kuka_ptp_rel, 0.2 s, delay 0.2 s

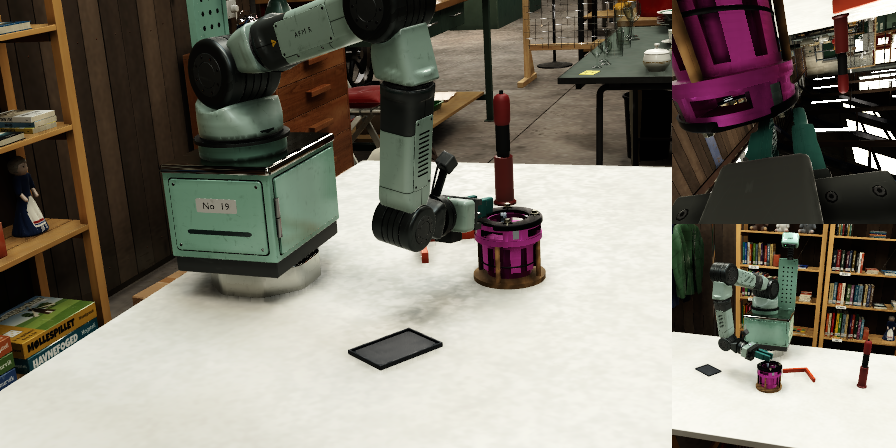R joints 21 67 2 121 86 79 -9, 376 77 129, 23 96 -14, -97 24 -1, 19. Camera 847 -1475 603, -41 86 -29, 91 40 -8

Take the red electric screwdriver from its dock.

PTP_REL {A1 -0.92, A2 -0.97, A3 -0.82, A4 0.48, A5 0.23, A6 0.60, A7 0.34}
